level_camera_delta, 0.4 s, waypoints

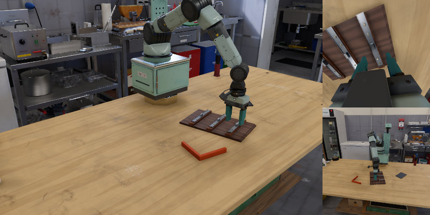R 331 586 1219, 1 100 -1, 71 -1 -70, 56. Camera 647, 0 40 92, 100 0 0

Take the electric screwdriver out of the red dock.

R503502503500481501500
